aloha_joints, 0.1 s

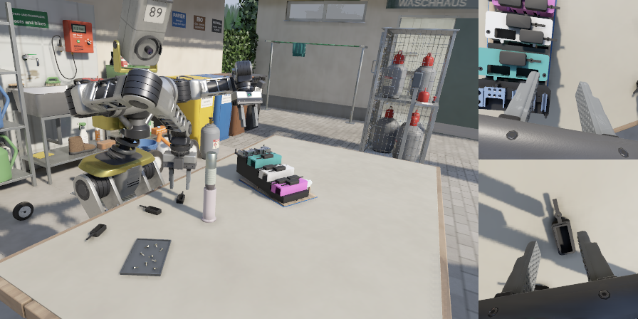R joints 106 10 -121 125 -93 58 -10, 264 -24 53, 0 -1 -100, 85 52 -1, 45. L joints 100 70 -76 127 -83 89 28, 386 236 257, 30 -16 -94, -50 -87 -1, 44. Torso joints 350. Base. Camera 963 -850 526, -46 83 -32, 86 51 7
[1.741, 1.224, -1.331, 2.208, -1.448, 1.551, 0.489, 0.40, 1.849, 0.167, -2.109, 2.184, -1.615, 1.018, -0.169, 0.41, 0.350, 0.000, 0.000, 0.000]

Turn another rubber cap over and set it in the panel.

[1.741, 1.223, -1.331, 2.208, -1.448, 1.551, 0.489, 0.40, 1.836, 0.193, -2.138, 2.179, -1.641, 1.005, -0.192, 0.41, 0.350, 0.000, 0.000, 0.000]
